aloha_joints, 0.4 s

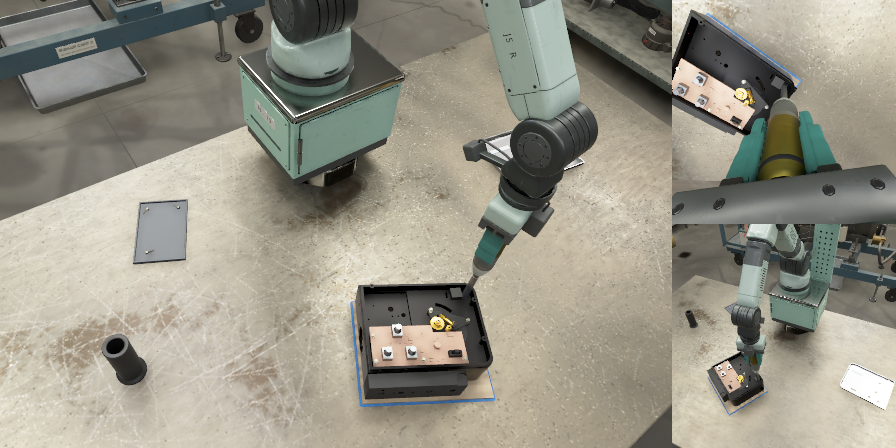R joints 1 33 4 106 -2 41 -10, 471 -5 220, 0 2 -100, -25 97 1, 33. Camera 662 -489 829, -46 40 -80, 57 82 8
[0.010, 0.584, 0.072, 1.850, -0.035, 0.712, -0.173, 0.35]

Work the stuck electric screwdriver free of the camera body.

[0.003, 0.581, 0.070, 1.852, -0.039, 0.713, -0.165, 0.25]
